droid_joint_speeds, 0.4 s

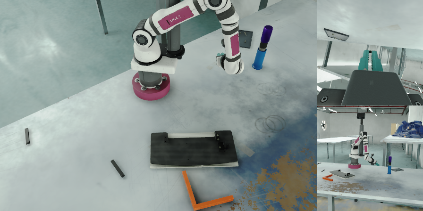R joints -86 50 117 44 78 -15, -180 292 76, -85 -20 -48, 28 -95 -11, 6. Camera 812 264 857, -63 -18 -76, -21 98 -6

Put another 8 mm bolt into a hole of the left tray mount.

[0.51, -0.25, 0.07, -0.68, -0.07, -0.11, 1.00]
